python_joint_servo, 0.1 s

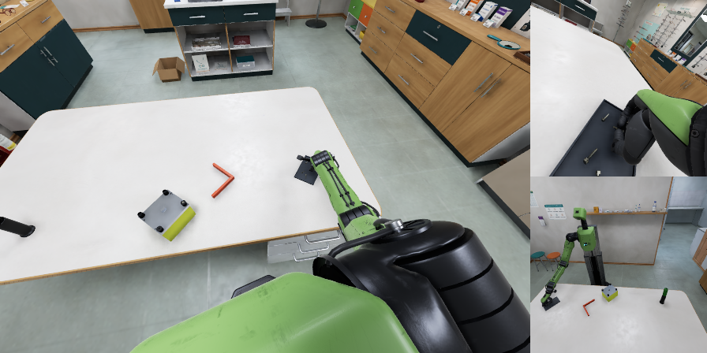R joints 16 26 62 -47 50, 549 -451 759, 10 3 -99, 66 -75 4, 0, tips 17 36 106, 19 58 108, 7 44 74, -10 40 66. Torso joints 762. Base. Head -22 56. Camera 116 -27 1505, 52 -21 -83, -38 -93 0
arm.servo_j([0.280, 0.454, 1.077, -0.827, 0.876])
arm.gripper.move(0.000)
arm.move_thumb(0.017, 0.036, 0.106)
arm.move_index(0.019, 0.058, 0.108)
arm.move_middle(0.007, 0.044, 0.074)
arm.move_ring(-0.010, 0.040, 0.066)
torso.move(0.762)
base.move(0.000, 0.000, 0.000)
head.move(-0.385, 0.977)

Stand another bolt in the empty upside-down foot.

arm.servo_j([0.286, 0.451, 1.064, -0.819, 0.873])
arm.move_index(0.019, 0.057, 0.108)
arm.move_middle(0.007, 0.044, 0.073)
arm.move_ring(-0.010, 0.040, 0.065)
head.move(-0.385, 0.975)
